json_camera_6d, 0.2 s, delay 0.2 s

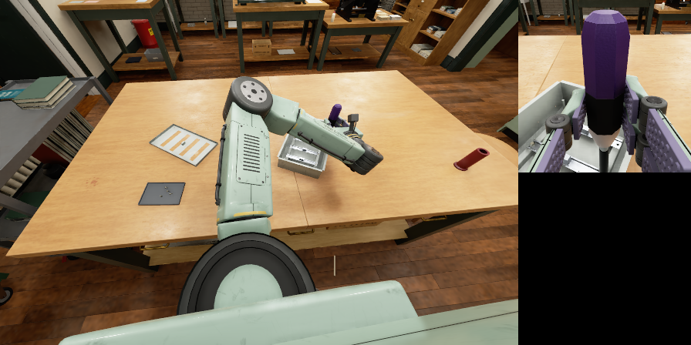R 287 -198 680, -5 -65 75, 100 -4 3, 30. Base. Head -8 54. Camera 1338, 0 -59 -81
{"arm": {"position": [0.287, -0.198, 0.680], "rotation": [-0.011, -0.755, -0.655, 0.998, -0.044, 0.034], "gripper": 0.030}, "base": [0.000, 0.000, 0.000], "head": [-0.138, 0.942]}

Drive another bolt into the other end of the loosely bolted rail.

{"arm": {"position": [0.285, -0.196, 0.681], "rotation": [-0.013, -0.759, -0.651, 0.999, -0.044, 0.031], "gripper": 0.000}, "base": [0.000, 0.000, 0.000], "head": [-0.138, 0.941]}
